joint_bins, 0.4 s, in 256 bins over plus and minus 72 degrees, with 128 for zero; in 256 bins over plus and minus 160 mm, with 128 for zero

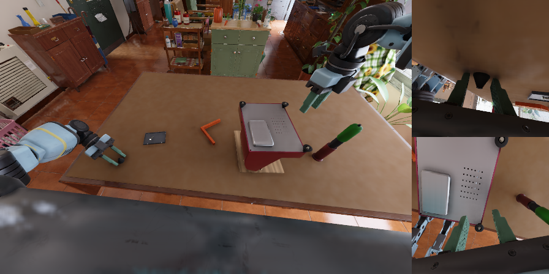R joints 142 41 -124 87 -66 80 7, 541 -292 311, -1 0 -100, 50 -86 0, 42. L joints 72 55 -77 43 128 -91 48, 425 454 16, -23 -70 -67, 95 -31 0, 38. Torso joints 457. Base. Camera 157 8 605, 60 6 -79, 11 -99 0

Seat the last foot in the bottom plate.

128 128 128 128 128 128 128 98 128 128 128 128 128 128 128 75 128 128 128 128
